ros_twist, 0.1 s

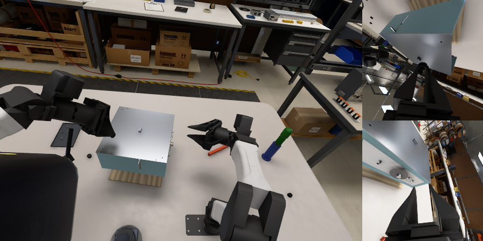R 322 -201 985, 57 76 -30, 41 5 91, 34. L 270 80 1012, 42 -63 -65, 63 72 -29, 18. Camera -126 -86 1497, 70 -11 -71, -4 -99 12

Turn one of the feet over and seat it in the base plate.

right_twist: {linear: {x: 0.007, y: -0.197, z: -0.137}, angular: {x: -0.76, y: -0.17, z: -0.55}}
right_gripper: {position: 0.034}
left_twist: {linear: {x: -0.049, y: 0.064, z: -0.056}, angular: {x: 0.96, y: 0.23, z: -0.25}}
left_gripper: {position: 0.015}
